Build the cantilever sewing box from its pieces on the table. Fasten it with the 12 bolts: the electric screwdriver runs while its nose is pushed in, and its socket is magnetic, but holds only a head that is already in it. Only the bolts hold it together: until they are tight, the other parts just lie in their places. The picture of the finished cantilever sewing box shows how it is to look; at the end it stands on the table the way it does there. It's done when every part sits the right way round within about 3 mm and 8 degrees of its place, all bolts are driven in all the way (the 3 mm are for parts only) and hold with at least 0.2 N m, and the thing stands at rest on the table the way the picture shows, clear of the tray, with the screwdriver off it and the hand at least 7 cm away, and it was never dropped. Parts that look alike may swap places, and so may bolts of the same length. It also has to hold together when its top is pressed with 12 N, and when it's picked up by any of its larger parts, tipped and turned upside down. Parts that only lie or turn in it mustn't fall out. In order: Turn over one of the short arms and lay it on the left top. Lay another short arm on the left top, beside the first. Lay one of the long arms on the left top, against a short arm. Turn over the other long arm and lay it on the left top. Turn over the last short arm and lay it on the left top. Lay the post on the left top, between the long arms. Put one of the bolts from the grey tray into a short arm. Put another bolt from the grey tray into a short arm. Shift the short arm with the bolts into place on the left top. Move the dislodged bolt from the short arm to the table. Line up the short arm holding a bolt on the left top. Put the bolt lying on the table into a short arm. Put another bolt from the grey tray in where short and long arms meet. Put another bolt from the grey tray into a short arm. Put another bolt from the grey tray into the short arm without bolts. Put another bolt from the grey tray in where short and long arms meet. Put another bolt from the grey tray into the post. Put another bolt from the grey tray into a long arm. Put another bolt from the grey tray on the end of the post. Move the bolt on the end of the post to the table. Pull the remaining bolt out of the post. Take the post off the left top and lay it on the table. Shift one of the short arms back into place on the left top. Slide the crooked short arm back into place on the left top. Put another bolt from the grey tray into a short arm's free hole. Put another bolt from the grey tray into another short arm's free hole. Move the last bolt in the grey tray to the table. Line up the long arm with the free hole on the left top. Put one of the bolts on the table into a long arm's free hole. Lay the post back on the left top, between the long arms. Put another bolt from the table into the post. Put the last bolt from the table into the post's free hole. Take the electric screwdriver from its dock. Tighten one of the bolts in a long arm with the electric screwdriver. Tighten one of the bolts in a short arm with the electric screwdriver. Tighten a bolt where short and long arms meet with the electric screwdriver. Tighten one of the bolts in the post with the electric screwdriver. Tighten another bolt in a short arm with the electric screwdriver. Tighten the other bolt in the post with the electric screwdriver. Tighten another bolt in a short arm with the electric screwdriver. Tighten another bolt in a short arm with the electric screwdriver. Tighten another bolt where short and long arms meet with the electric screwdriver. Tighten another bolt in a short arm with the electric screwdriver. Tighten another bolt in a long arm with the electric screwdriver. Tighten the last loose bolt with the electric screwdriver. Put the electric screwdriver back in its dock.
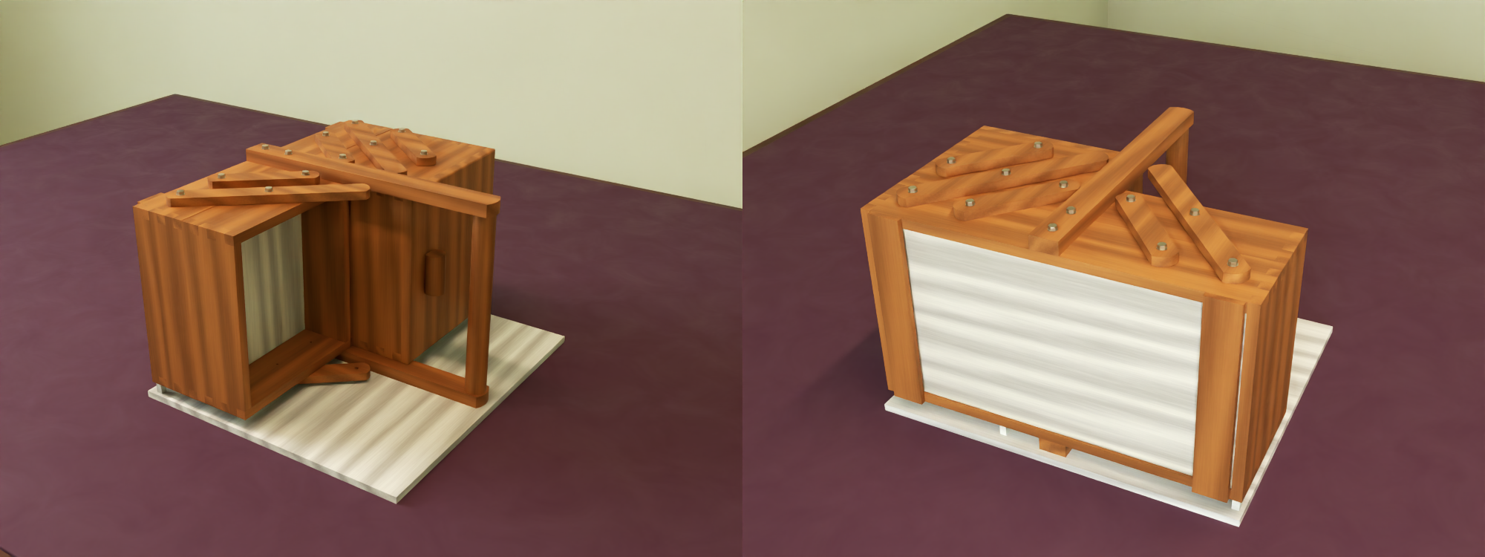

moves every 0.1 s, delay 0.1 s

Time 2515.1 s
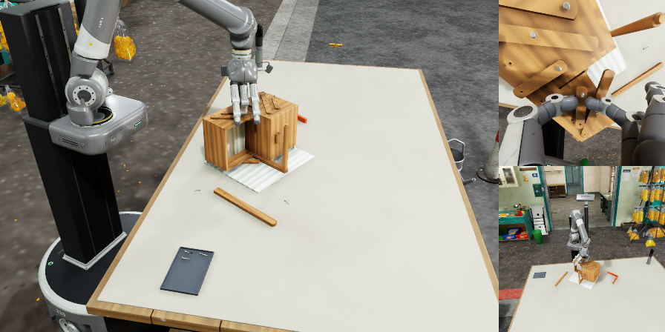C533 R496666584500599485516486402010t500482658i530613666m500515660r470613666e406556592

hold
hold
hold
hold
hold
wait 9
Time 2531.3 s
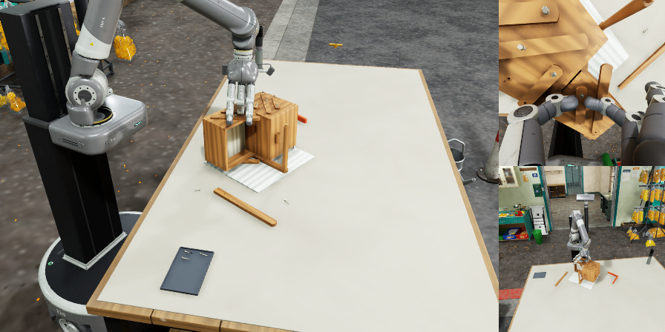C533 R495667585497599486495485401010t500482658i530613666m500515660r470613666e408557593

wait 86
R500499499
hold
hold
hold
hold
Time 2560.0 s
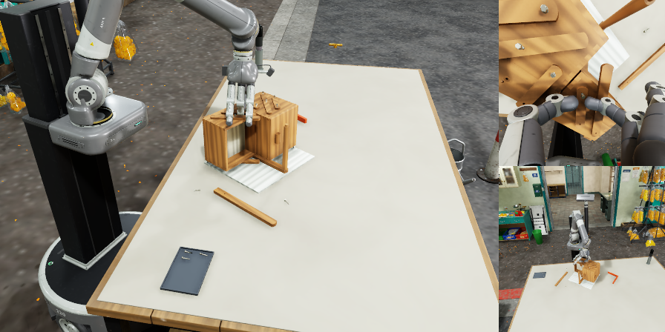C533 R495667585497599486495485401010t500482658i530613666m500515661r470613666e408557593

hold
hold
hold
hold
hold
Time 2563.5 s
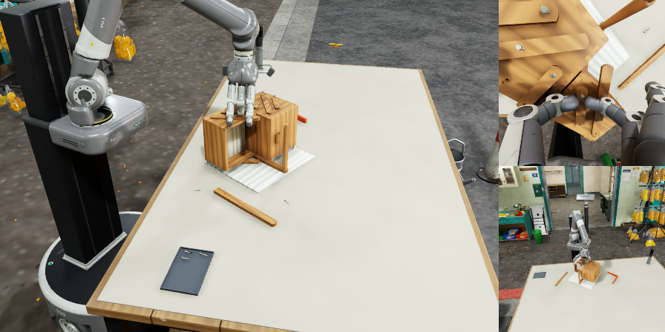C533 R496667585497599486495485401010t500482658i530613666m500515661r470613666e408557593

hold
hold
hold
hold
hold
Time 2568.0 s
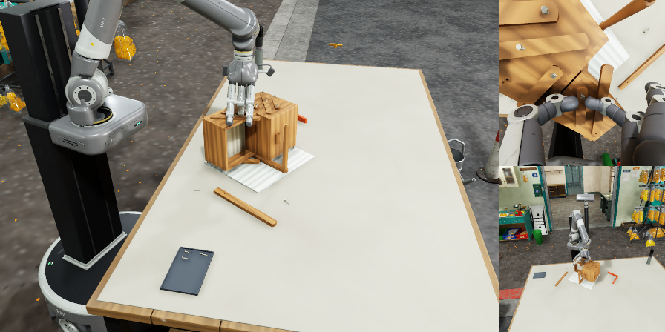C533 R496667585497599486495485401010t500482658i530613666m500515661r470613666e408557593

hold
hold
hold
hold
hold
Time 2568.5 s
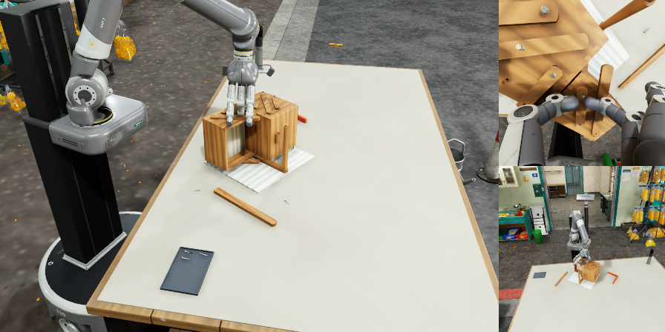C533 R496667585497599486495485401010t500482658i530613666m500515661r470613666e408557593

hold
hold
hold
hold
hold
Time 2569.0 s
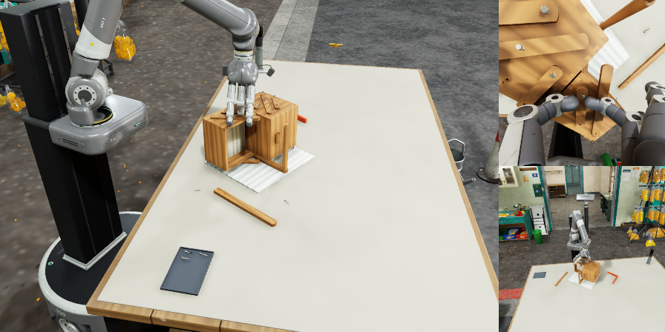C533 R496667585497599486495485401010t500482658i530613666m500515661r470613666e408557593

hold
hold
hold
hold
hold
hold
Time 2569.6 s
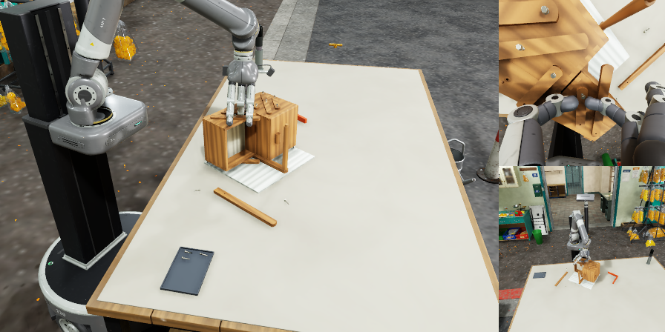C533 R496667585497599486495485401010t500482658i530613666m500515661r470613666e408557593

hold
hold
hold
hold
hold
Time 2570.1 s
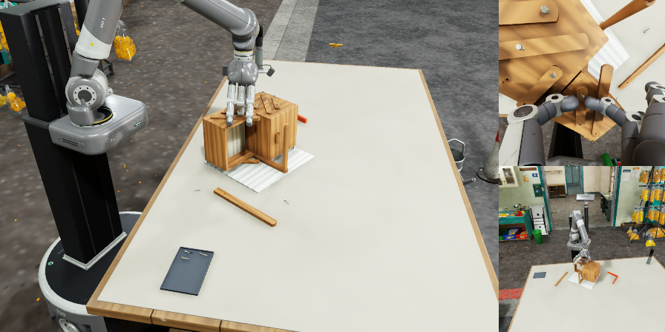C533 R496667585497599486495485401010t500482658i530613666m500515661r470613666e408557593

hold
hold
hold
hold
hold
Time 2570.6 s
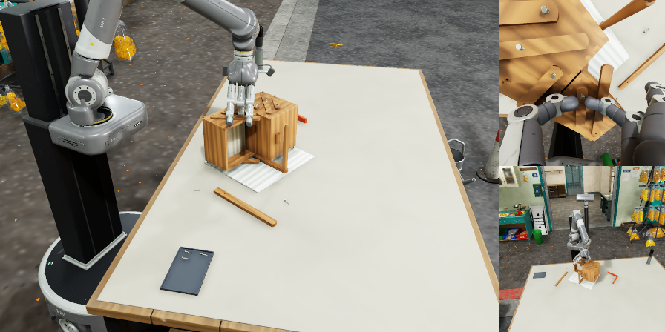C533 R496667585497599486495485401010t500482658i530613666m500515661r470613666e408557593

hold
hold
hold
hold
hold
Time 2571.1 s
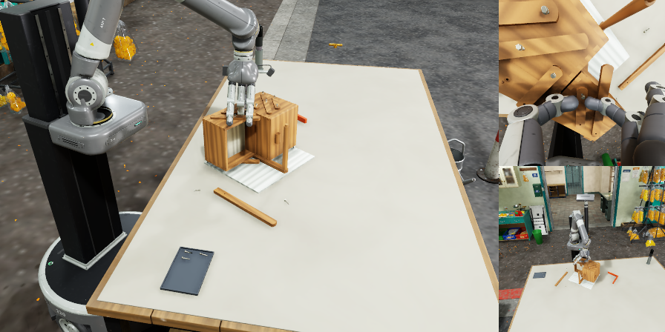C533 R496667585497599486495485401010t500482658i530613666m500515661r470613666e408557593

hold
hold
hold
hold
hold
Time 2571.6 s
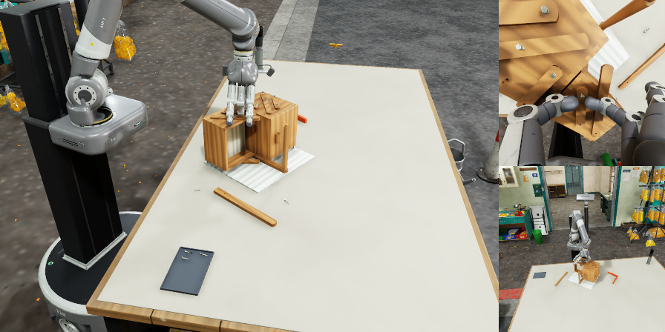C533 R496667585497599486495485401010t500482658i530613666m500515661r470613666e408557593

hold
hold
hold
hold
hold
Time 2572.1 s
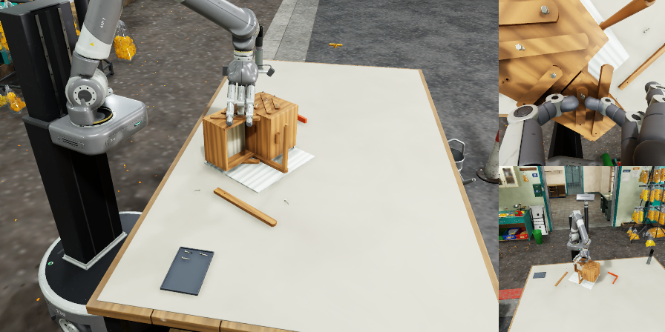C533 R496667585497599486495485401010t500482658i530613666m500515661r470613666e408557593

hold
hold
hold
hold
Rt500501500m500498499
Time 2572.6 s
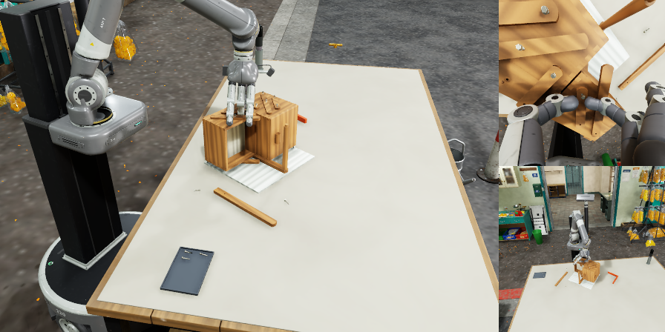C533 R496667585497599486495485401010t500482658i530613666m500515661r470613666e408557593

Rt500501500m500499500
Rt500499500m500501500
Rt500496500i500501499m500504500r500501499
Ri500502499r500502499
Rt500498500i500504497r500504497
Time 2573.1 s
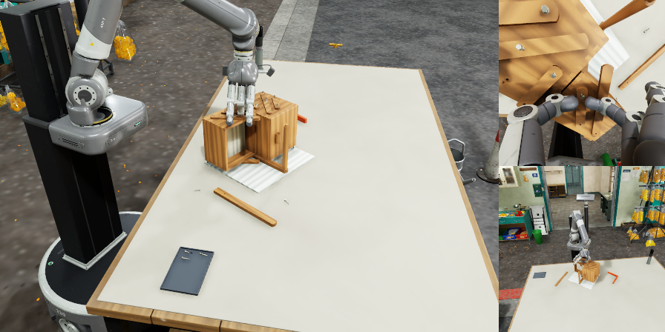C533 R496667585497599486495485401011t500481658i530613666m500516661r470613666e408557593

R500500500i500506496r500506495
hold
hold
hold
R500499500
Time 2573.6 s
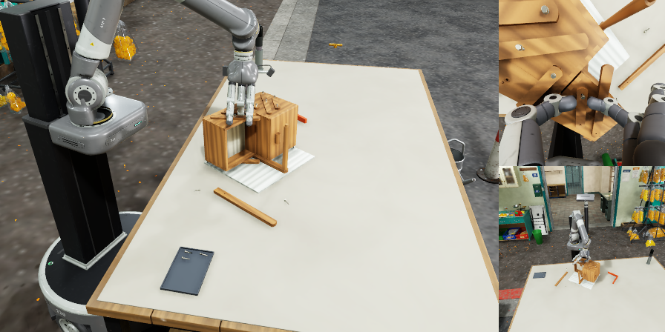C533 R496667585497599486495485401017t500479658i530620661m500519661r470619661e408557593

R500497500
R500493500i500501498r500502499
R500490500i500503497m500500499r500503498
R500489500i500504496r500504497
R500491500i500504497
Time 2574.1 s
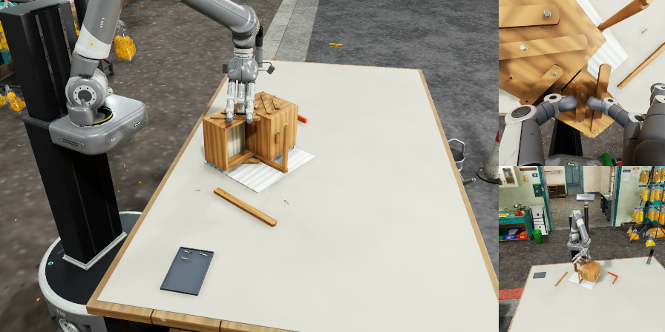C533 R496665585497599486495485401017t500479658i530620661m500519661r470622659e407557593

R500494499
Ri500501499r500501499
hold
R500500500
hold
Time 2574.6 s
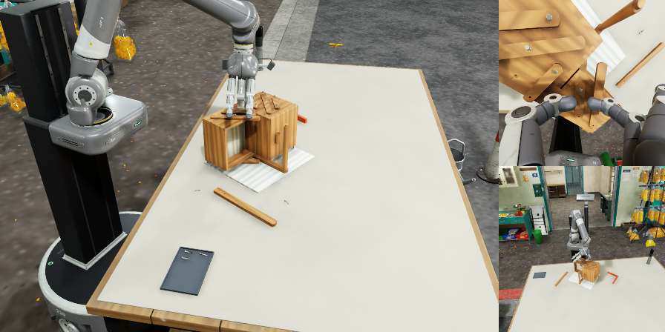C533 R496662585497599486495485401017t500479658i530624658m500519660r470624657e406556592

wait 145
R499498500
R499496500500499500500
R500494501501495500500
R501492503502490500500
R500491505502484500500
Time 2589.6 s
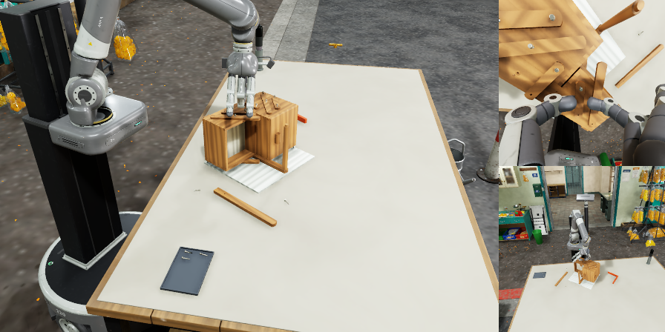C533 R496660585498599486499486401017t500479658i530624657m500519660r470624657e405556592

R500492507503478500500
R500493508504474500500
R500496508504472501500
R501497508504470501500
R502498509504470501500
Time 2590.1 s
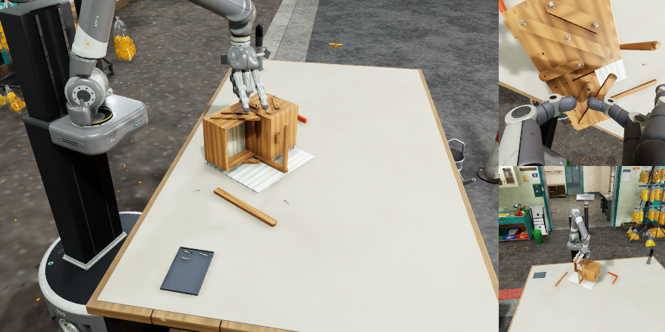C533 R496657589502600492541492409017t500479658i530624657m500519660r470624657e401555590

R502498508504470502500
R501498509503470502500
R502499509502470501500
R501500509501470501500
R501501508501470500500
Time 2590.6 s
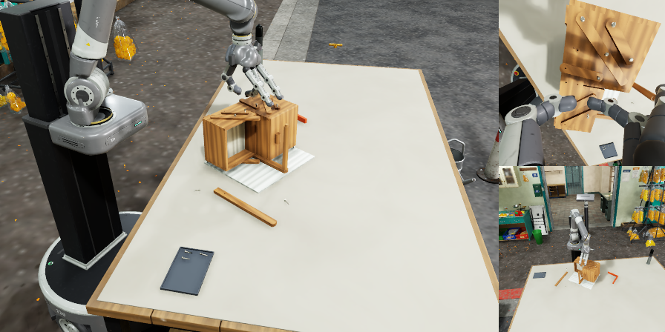C533 R497656595502600499585498448017t500479658i530624657m500519660r470624657e402555589

R501501509500470499500
R501501509500470498500
R501501509500470497500
R501501508500470496500
R502501508501470496500
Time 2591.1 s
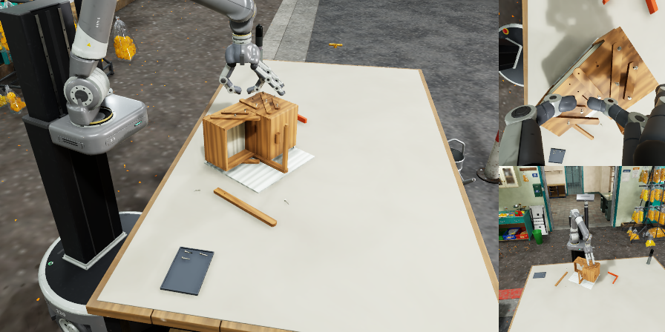C533 R498656601504600501600496505017t500479658i530624657m500519660r470624657e402555589

R502503509501470497500
R501505508502472497500
R501506507502475497500
R501507505502480498500
R500507504501487499500
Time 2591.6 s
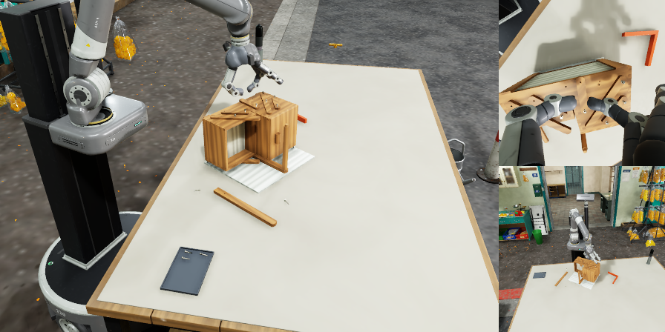C533 R499658606509599507582489557017t500479658i530624657m500519660r470624657e401554587

R500506502501493499500
R500504501501497499500
R500503500
R500501501500500500500
hold
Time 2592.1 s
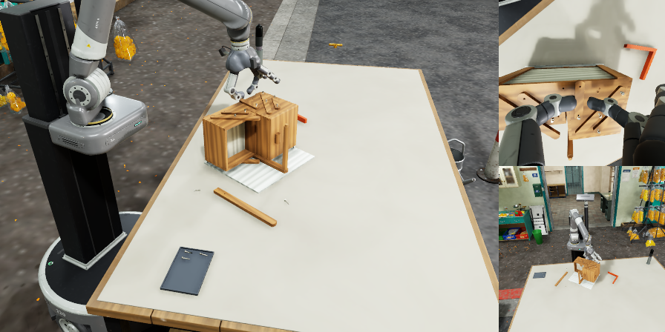C533 R499661607509599510573487567017t500479658i530624657m500519660r470624657e402555587

hold
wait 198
R500501500
R499505500
R499508500
R500508500
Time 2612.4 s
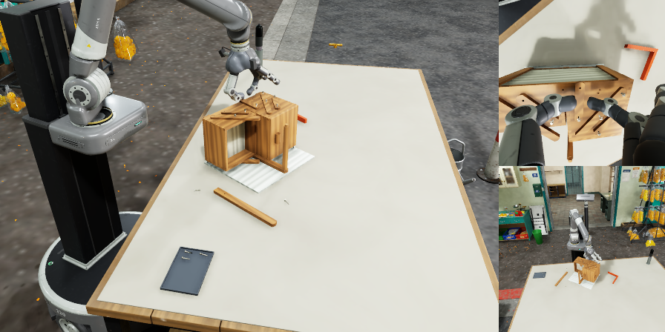C533 R498663607509599510573487567017t500479658i530624657m500519660r470624657e402555587

R500506500
R499503500
hold
hold
hold
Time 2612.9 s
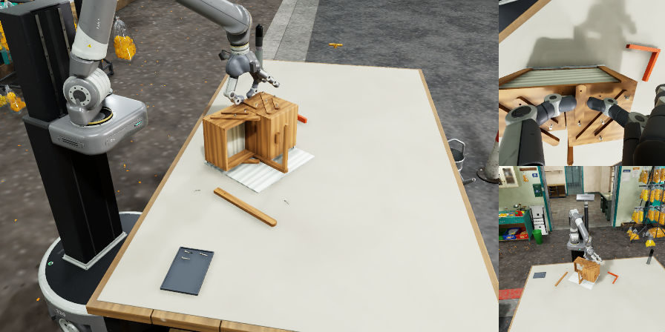C533 R498665607509599510573487567017t500479658i530624657m500519660r470624657e403555587

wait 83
R500501500
R500502500
R500502499
R500502499
R500503500
R500504500
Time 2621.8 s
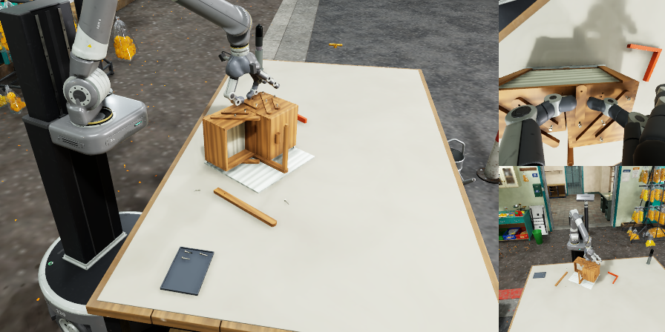C533 R498666607509599510573487567017t500479658i530624657m500519660r470624657e403555587

R500503500
R500502500
R500501500
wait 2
Rt500505500m500495500
R500500500
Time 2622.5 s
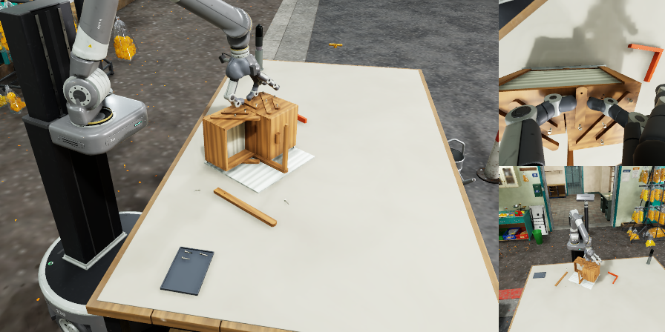C533 R498667607509599510573487567017t500479658i530624657m500519660r470624657e404555587

hold
Rt500499500m500499500
Rt500500499i500497503m500498498r500497503
Ri500494505r500493506
Rt500501499i500493506m500497499
